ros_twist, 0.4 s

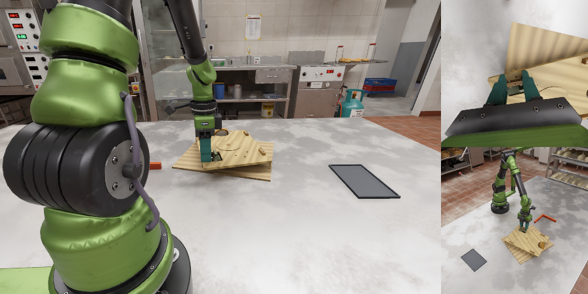R 347 -93 47, 0 0 -100, 100 8 0, 34. Camera -174 -122 314, 90 -2 -43, -3 -100 -1

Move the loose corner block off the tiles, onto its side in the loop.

twist: {linear: {x: 0.001, y: 0.002, z: 0.023}, angular: {x: 0.00, y: 0.00, z: 0.09}}
gripper: {position: 0.031}
